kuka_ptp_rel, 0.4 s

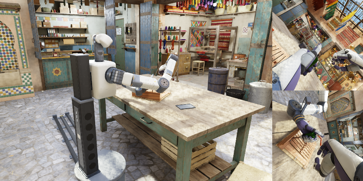R joints 71 27 -35 73 88 -91 -83, 659 -140 243, 47 17 -86, -34 94 0, 1, tips 17 35 106, 18 59 108, 6 43 74, -10 40 66, -21 39 60. L joints 66 11 -99 91 136 83 14, 622 -97 192, 69 -68 23, -66 -73 -19, 0, tips 68 -94 79, 21 -44 87, 5 -35 77, -11 -32 72, -28 -43 76. Torso joints 591. Base. Camera -670 -1299 609, 62 73 -28, 76 -64 -1

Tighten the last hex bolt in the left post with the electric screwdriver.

R: PTP_REL {A1 -0.05, A2 0.05, A3 0.02, A4 0.16, A5 0.01, A6 0.01, A7 0.07}
R: GRIP(1.3)
L: PTP_REL {A1 0.17, A2 -0.47, A3 0.29, A4 -0.08, A5 0.56, A6 0.99, A7 -0.68}
